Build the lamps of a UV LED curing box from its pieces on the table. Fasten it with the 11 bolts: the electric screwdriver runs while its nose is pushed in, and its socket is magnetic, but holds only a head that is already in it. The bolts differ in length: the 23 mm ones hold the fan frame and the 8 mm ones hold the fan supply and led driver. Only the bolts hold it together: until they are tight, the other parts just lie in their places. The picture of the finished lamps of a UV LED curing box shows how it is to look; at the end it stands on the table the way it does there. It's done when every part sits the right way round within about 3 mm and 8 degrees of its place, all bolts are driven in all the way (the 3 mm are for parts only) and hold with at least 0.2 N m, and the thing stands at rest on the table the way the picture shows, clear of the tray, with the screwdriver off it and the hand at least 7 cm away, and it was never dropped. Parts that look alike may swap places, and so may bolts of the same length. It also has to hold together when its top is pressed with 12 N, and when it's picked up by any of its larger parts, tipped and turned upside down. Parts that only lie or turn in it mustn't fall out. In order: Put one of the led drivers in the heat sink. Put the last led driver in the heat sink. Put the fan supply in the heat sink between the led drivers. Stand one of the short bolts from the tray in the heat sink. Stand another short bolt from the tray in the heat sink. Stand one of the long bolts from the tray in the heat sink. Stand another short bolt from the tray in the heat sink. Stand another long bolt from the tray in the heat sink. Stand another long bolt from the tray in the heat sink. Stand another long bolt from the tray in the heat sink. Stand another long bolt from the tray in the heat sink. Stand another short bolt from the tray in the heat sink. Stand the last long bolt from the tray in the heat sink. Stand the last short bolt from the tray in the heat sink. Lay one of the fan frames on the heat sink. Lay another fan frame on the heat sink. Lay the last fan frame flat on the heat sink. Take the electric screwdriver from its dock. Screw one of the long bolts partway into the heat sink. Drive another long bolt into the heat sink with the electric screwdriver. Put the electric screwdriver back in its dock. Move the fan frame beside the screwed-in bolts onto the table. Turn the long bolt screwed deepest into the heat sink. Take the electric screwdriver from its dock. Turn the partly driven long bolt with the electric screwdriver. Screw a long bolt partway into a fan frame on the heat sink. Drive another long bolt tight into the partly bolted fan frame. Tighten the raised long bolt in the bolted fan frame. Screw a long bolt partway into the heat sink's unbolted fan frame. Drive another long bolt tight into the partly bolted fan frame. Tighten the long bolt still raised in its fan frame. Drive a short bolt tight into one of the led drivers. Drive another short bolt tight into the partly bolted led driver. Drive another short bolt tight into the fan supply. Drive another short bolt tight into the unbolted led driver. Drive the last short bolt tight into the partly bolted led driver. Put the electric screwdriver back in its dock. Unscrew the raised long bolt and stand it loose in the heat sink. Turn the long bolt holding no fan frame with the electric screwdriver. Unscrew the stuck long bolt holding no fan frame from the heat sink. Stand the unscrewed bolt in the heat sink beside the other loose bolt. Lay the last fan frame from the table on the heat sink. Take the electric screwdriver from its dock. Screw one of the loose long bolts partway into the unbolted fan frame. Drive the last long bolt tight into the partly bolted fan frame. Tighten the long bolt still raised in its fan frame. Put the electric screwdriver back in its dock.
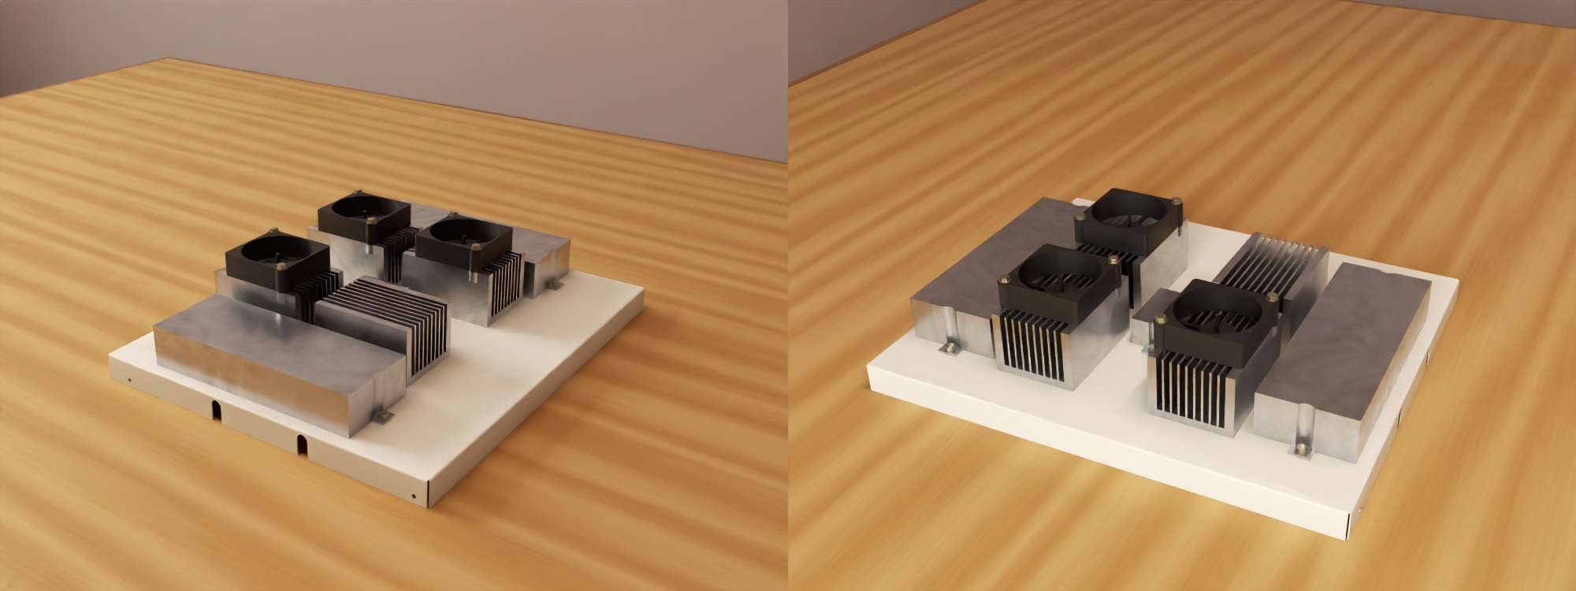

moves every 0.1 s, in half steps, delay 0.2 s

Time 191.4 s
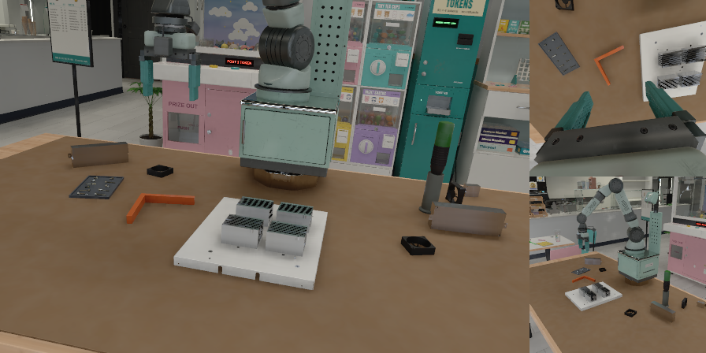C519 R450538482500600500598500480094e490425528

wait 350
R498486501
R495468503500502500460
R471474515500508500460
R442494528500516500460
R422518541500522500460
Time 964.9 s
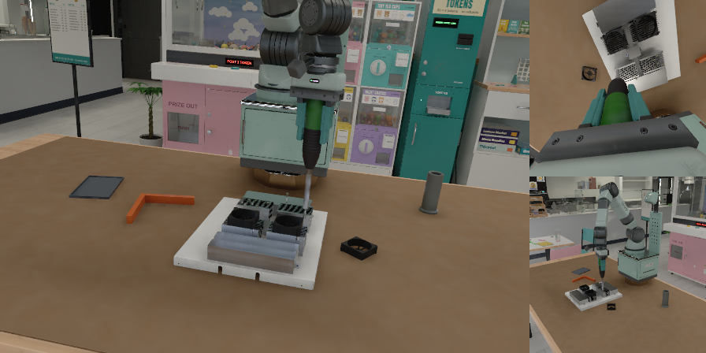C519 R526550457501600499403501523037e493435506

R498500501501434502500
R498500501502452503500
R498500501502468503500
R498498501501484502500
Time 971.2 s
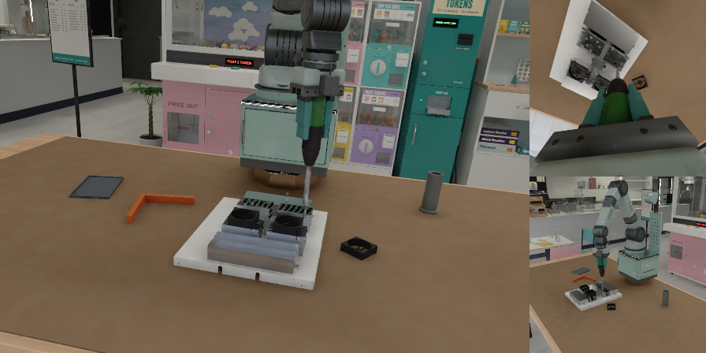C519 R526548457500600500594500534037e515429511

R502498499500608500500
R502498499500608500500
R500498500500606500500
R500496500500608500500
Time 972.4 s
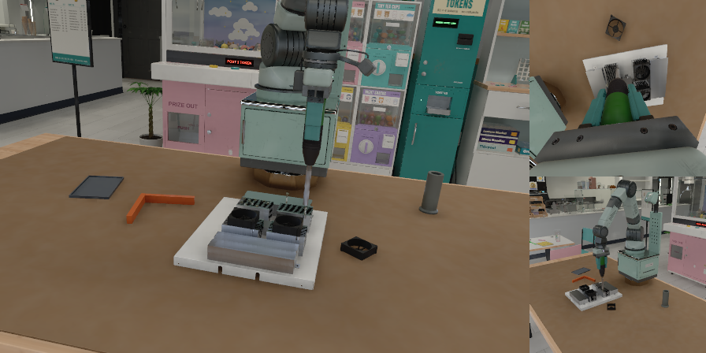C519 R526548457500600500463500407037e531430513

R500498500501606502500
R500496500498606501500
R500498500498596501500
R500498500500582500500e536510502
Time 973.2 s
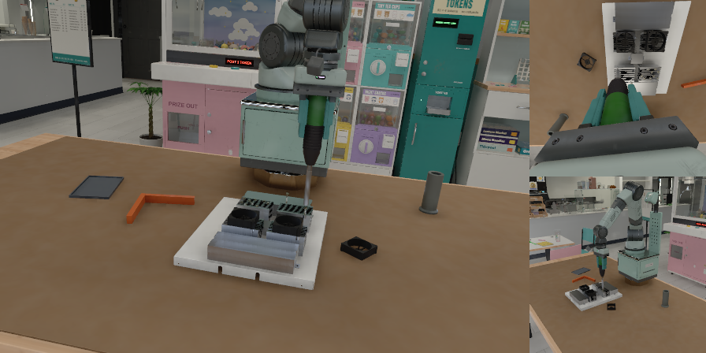C519 R526548457500600500401500512037e545434513

hold
R500496500
hold
hold
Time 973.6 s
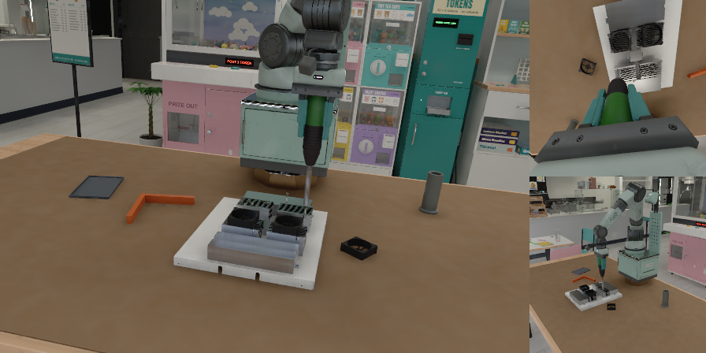C519 R526548456500600500402500520037e546434513

hold
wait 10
R500502500
R500504500e512508497
R498506501
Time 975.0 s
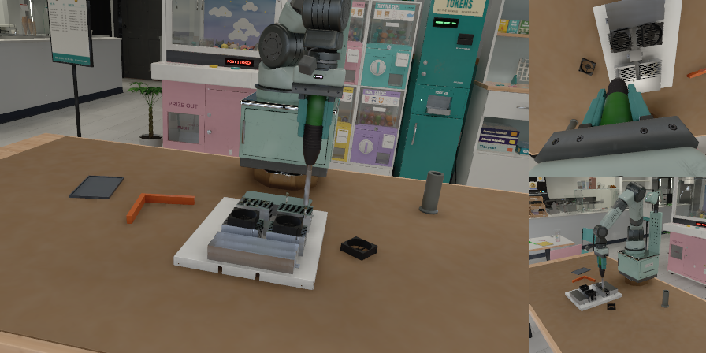C519 R526548457500600500402500519037e546434513

R500506500e517510496
R500506500
R500498500
hold
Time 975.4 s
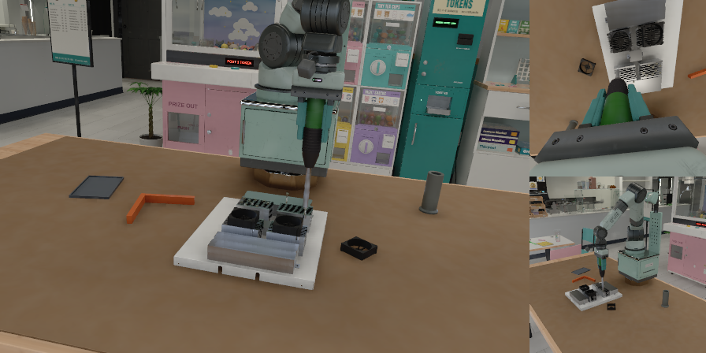C519 R526549457500600500402500519037e549436513

hold
R500498500
hold
hold
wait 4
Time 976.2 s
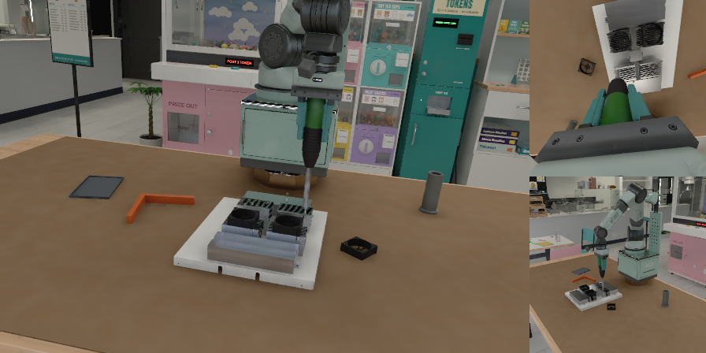C519 R526549457500600500402500519037e549436513

R502500499
hold
hold
R502498499
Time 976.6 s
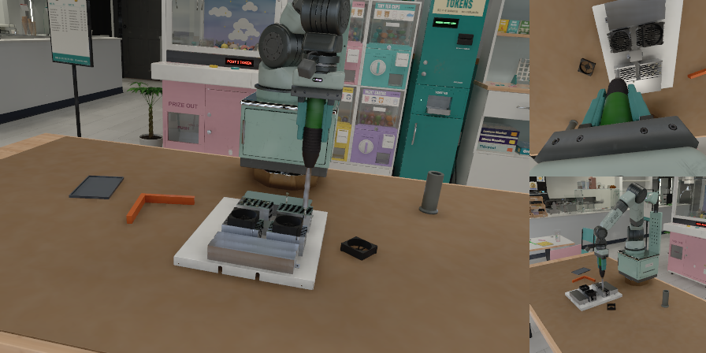C519 R526549457500600500402500520037e549436513

hold
R502500499
hold
R500500500
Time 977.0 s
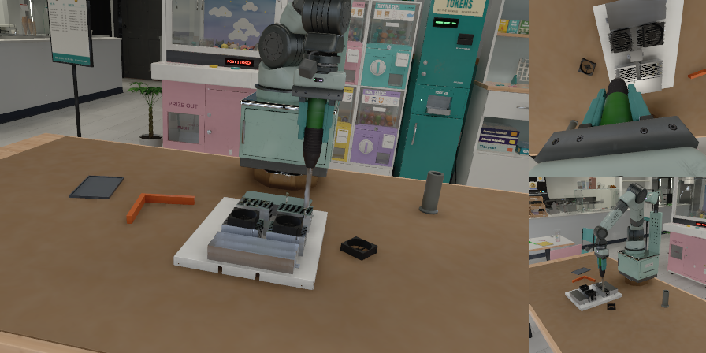C519 R526549456500600500402500519037e549436513

R498500501
hold
R498498501500502500500
hold
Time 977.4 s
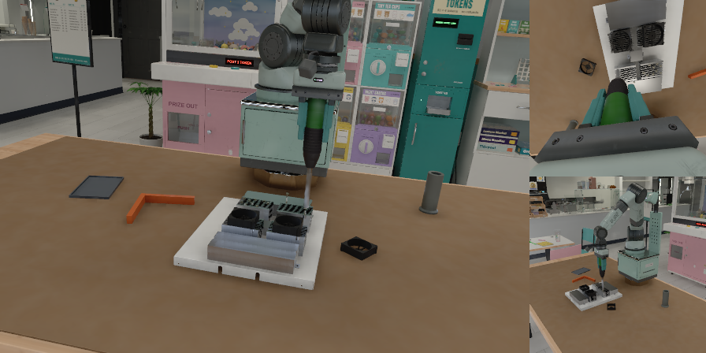C519 R526549456500600500402500519037e549436513

hold
hold
hold
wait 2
R500500500500498500500
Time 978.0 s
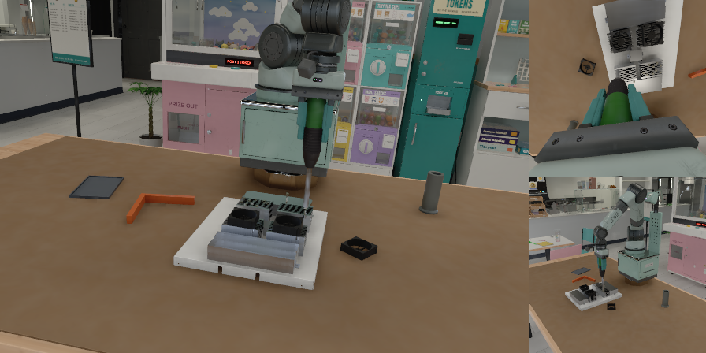C519 R526549457500600500402500520037e549436513

R500500500500490500500
R500500500500480500500
R500500500500470500500
R500500500500460500500
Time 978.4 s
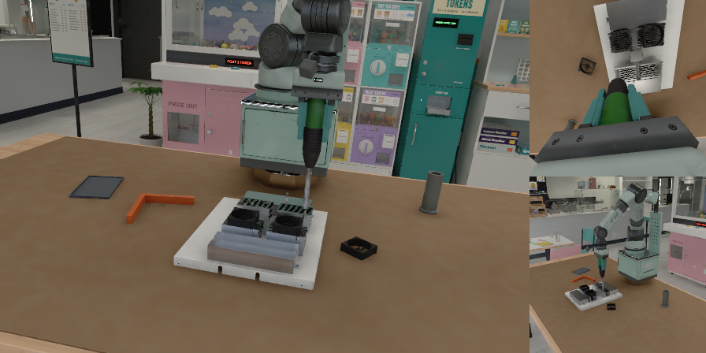C519 R526549457500600500401500513037e548436513

R500500500500448500500
R501500502500440500500
R501500502499438498500
R501500502499436498500
